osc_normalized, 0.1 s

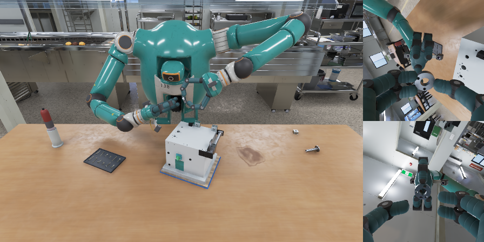R 407 21 259, 0 90 43, -90 19 -40, 39, tips 0 -29 129, 12 28 131, -12 27 131. L 410 48 270, 6 -87 -49, 38 47 -79, 21, tips 0 22 130, 12 -16 131, -12 -16 131. Base. Camera 1094 40 607, -84 0 -54, 0 100 0

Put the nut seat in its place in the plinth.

[-0.038, -0.030, 0.008, -0.160, -0.001, 0.000, 0.38, 0.000, 0.000, 0.000, 0.000, 0.000, 0.000, 0.000, 0.000, 0.000, 0.031, -0.017, -0.056, 0.200, -0.068, -0.074, 0.90, 0.000, 0.000, 0.000, 0.000, 0.000, 0.000, 0.000, 0.000, 0.000, 0.000, 0.000, 0.000]
